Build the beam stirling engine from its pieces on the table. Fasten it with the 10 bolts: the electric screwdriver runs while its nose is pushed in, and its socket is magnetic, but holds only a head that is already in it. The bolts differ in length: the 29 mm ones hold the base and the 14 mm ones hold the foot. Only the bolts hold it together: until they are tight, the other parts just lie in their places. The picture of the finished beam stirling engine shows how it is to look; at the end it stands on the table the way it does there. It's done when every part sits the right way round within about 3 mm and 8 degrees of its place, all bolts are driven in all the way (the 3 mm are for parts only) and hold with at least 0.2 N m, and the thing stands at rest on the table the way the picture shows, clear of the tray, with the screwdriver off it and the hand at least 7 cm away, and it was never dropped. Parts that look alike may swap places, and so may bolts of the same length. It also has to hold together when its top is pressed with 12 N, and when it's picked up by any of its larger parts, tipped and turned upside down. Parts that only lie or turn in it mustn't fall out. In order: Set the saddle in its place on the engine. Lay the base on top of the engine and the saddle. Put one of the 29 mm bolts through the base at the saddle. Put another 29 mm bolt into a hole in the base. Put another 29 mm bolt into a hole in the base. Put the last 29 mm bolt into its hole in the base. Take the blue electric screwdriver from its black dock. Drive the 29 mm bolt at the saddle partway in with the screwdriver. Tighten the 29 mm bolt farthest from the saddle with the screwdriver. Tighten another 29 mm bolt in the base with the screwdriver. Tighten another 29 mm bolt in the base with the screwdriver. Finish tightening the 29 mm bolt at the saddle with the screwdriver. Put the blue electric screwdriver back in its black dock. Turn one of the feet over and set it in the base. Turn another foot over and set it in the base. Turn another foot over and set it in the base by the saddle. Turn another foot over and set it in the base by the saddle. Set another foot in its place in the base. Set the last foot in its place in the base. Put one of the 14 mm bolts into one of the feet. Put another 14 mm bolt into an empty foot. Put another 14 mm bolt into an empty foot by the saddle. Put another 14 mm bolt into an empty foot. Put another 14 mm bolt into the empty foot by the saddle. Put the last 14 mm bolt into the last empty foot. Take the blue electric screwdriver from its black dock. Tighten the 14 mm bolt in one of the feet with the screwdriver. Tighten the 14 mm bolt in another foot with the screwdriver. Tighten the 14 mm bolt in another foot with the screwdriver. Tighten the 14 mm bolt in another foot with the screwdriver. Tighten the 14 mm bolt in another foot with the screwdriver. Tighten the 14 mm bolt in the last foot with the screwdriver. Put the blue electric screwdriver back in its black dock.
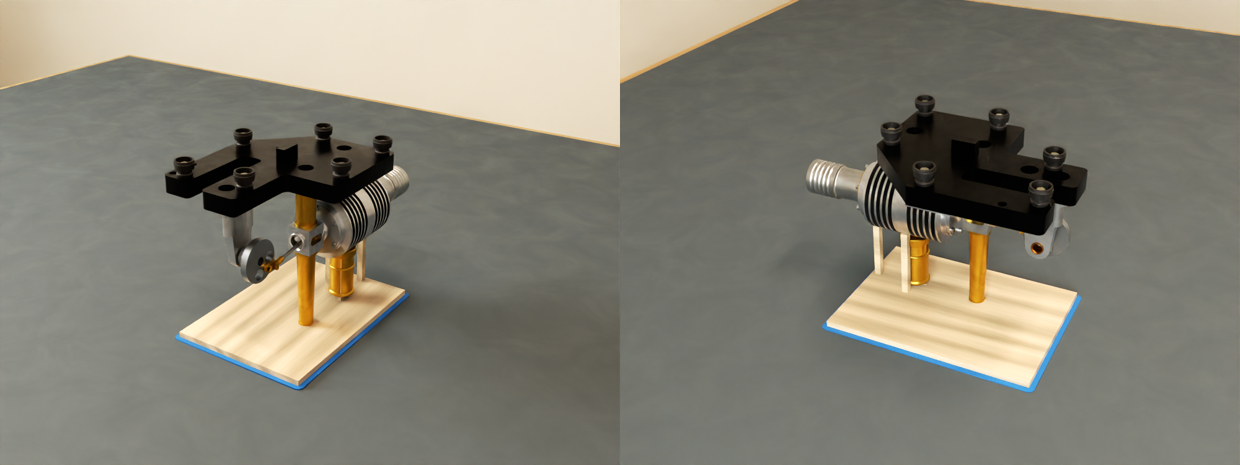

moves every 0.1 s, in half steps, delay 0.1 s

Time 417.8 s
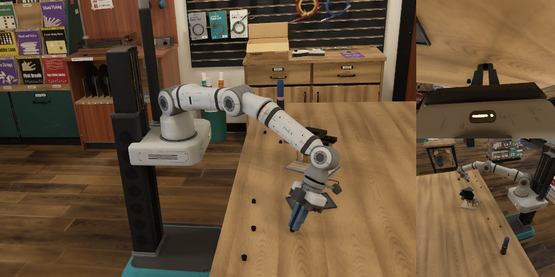C522 R551688513460590484537500407012e518607591

R499494498521500446500
R497496499522500443500
R496500497524500442500
R495500498524500442500
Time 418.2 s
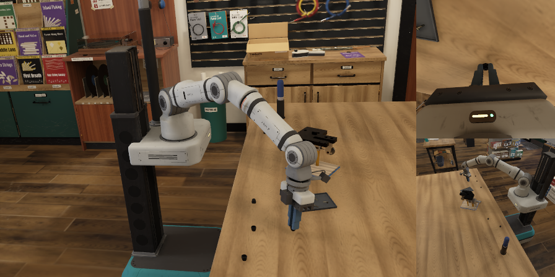C522 R551687513495600497537499407012e507594587

R495504498524500442500
R497504499524500442500
R499502498524500442500
R499502498523500440500
